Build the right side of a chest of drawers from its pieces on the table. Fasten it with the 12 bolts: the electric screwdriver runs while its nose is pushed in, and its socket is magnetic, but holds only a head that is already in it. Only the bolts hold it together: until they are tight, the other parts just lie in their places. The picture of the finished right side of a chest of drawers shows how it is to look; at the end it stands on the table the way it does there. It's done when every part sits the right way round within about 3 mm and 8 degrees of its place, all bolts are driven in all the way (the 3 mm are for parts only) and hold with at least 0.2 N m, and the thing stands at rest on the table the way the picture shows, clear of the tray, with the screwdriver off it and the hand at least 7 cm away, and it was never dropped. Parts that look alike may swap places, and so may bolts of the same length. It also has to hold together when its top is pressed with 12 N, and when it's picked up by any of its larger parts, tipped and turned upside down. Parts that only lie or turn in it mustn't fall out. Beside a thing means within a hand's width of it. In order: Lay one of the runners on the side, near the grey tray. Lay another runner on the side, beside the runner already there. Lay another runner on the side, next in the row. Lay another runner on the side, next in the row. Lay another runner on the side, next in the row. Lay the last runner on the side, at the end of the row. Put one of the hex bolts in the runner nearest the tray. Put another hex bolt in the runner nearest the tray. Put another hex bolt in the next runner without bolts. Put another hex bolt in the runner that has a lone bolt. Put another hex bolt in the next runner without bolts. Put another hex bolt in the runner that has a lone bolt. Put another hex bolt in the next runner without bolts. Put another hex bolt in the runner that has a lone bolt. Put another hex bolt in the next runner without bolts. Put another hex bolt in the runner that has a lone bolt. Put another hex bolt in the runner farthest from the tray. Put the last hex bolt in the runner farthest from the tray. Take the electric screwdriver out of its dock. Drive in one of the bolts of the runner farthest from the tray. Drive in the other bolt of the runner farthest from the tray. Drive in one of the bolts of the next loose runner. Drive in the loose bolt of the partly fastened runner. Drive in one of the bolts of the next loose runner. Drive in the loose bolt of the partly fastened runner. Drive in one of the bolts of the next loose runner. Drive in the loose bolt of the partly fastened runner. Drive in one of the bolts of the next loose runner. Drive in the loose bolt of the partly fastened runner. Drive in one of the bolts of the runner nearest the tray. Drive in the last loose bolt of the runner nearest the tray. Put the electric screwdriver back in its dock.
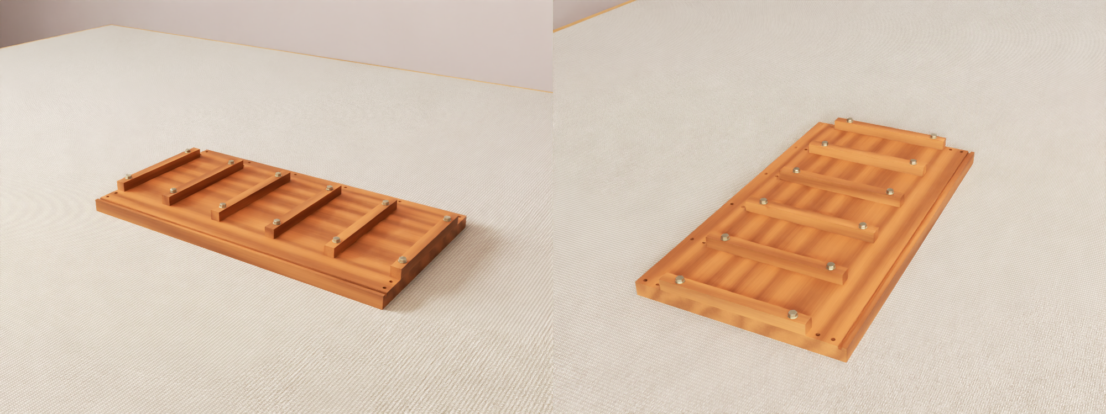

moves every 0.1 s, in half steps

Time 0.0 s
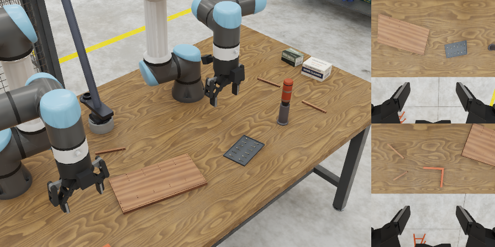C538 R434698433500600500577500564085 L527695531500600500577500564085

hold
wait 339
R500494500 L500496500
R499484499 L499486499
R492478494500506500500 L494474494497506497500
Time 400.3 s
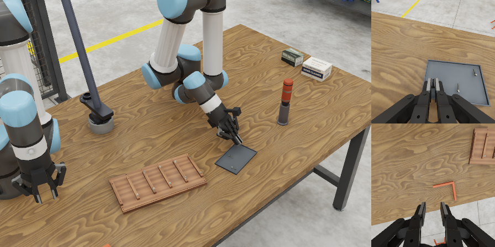C538 R405708447500600499591500541030 L545769567556574464448499415006

L455444483503486525500
L429450474504480538500
L412456466504478544500
L405468464504478544500
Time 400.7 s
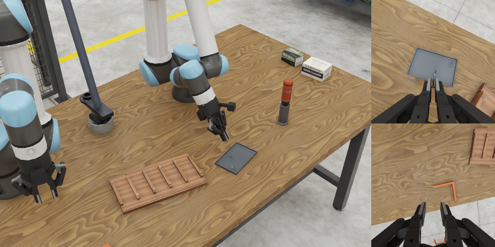C538 R405708447500600499591500541030 L532760561542586471460489409006

L403476464504478544500
L404484463505478542500
L403490461505478542500
L403496461504480541500
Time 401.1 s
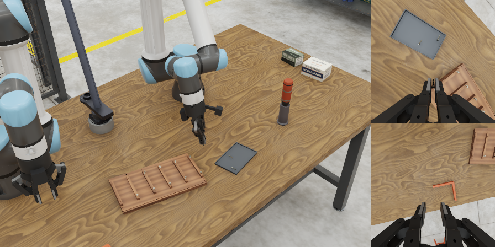C538 R405708447500600499591500541030 L508756552516597480484483403006

L403500461503480542500
L405500464501480541500
L405500464503480540500
L403502464504480541500
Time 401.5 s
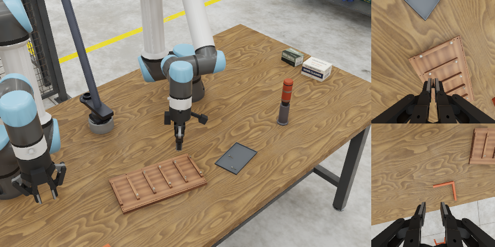C538 R405708447500600499591500541030 L487755544491598483504483402006

L405504461503480542500
L408504459501478541500
L407508457503478542500
L405512456501478544500
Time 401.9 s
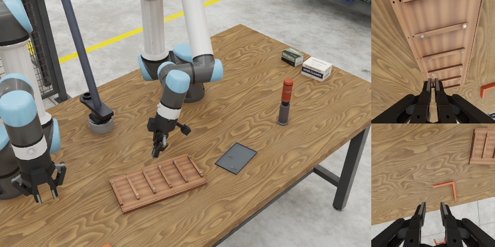C538 R405708447500600499591500541030 L469756537469593482523489403006

L407522457501476547500
L411530461501476547500
L432544471500480540500
L455554480498486530500
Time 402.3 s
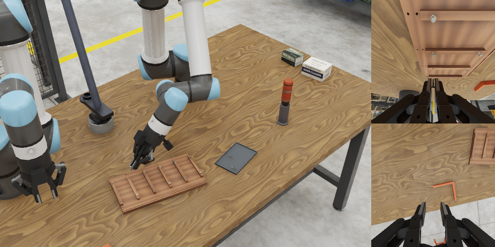C538 R405708447500600499591500541030 L450763528444579475542501409006

L477548489
L493534496499498507500
L499520499
hold
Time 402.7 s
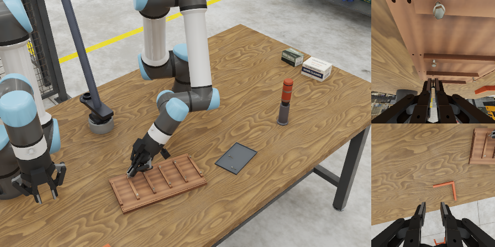C538 R405708447500600499591500541030 L447769527441576474543503410006

hold
hold
hold
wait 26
L501504501
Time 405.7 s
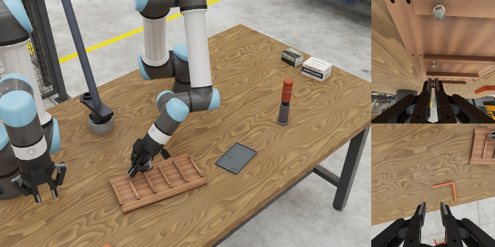C538 R405708447500600499591500541030 L448769527441576474543503410006

L500506503
L500506503
L500504500
L500504500
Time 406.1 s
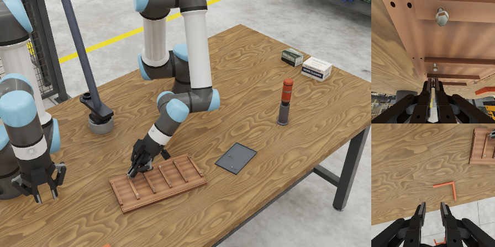C538 R405708447500600499591500541030 L448770527441576474543503410006

hold
L500502500
hold
hold
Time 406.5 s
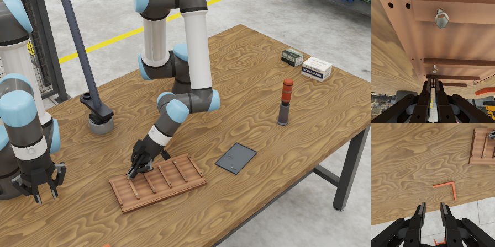C538 R405708447500600499591500541030 L448771527441576474543503410006

L500502500
hold
hold
hold
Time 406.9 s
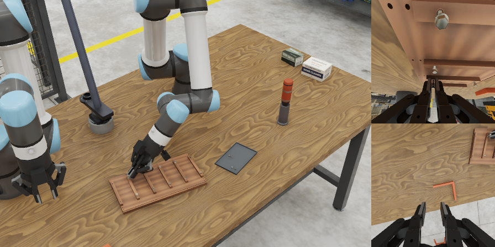C538 R405708447500600499591500541030 L448771527441576474543503410006

L500502500
hold
hold
hold
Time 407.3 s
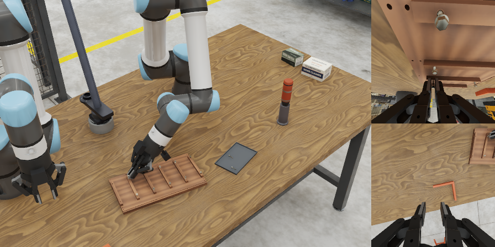C538 R405708447500600499591500541030 L448771527441576474543503410006

hold
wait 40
L500502500
hold
L500500500500498500508
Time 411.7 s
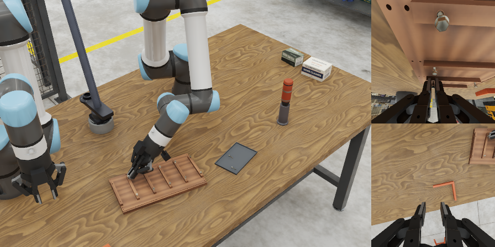C538 R405708447500600499591500541030 L448772527441576474543503410006

hold
L500500500
hold
L500496500
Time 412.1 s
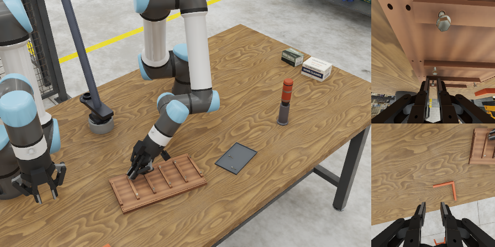C538 R405708447500600499591500541030 L448772527441576473544503410014

L501484501
L504466501499502499500
L510448501499506493500
L525442503497512483500
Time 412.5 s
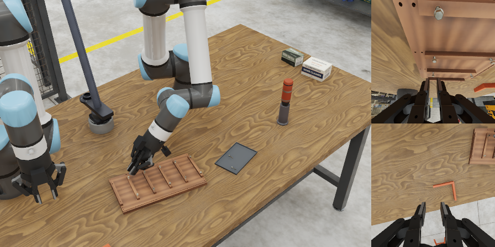C538 R405708447500600499591500541030 L449765528442577474543501409014

L548448509494522469500
L569460513492530458500
L588470515492532452500
L600482516493532450500
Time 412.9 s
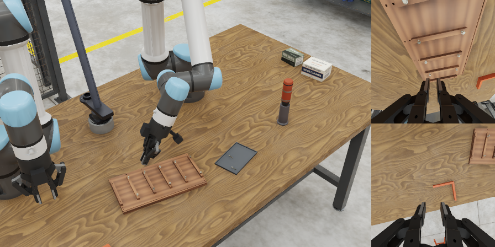C538 R405708447500600499591500541030 L463755530460589478522486403014

L603490516492532452500
L605494517490532450500
L605496515490532450500
L603500513492530452500
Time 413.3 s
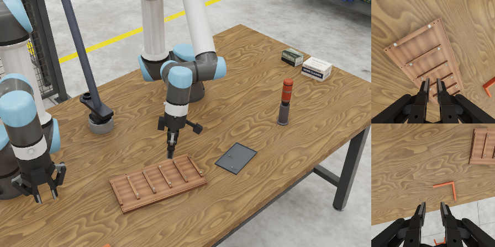C538 R405708447500600499591500541030 L485753534488597477492476403014

L607504515492530452500
L607506512492530452500
L606508513492532452500
L602514515492530452500
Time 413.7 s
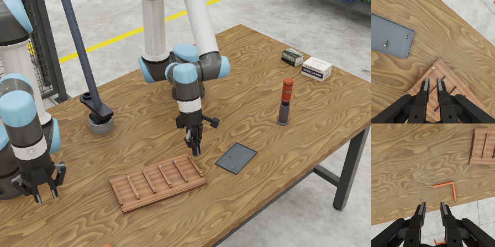C538 R405708447500600499591500541030 L508754536514594471461478410014

L602520515490530450500
L595526516489532449500
L583530513490532450500
L569538510490526456500
